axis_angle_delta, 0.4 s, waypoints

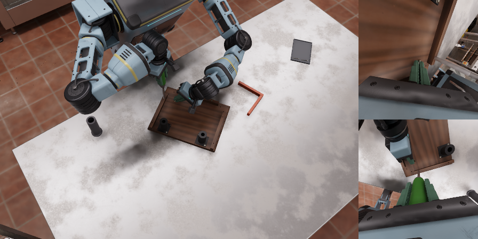R 342 -133 947, 5 7 -100, 49 -87 -3, 33. L 377 -83 792, -55 -34 -76, -66 -39 64, 2. Base. Camera 986 -524 1961, -39 29 -88, 59 81 1

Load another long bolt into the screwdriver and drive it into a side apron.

right position: -0.1 -0.2 -0.4; rotation: 0.33 0.93 -0.19 1.1; gripper: 0.0
left position: 0.0 0.1 -0.4; rotation: 0.91 -0.29 0.30 0.6; gripper: 0.0
base: 0.0 0.0 0.0
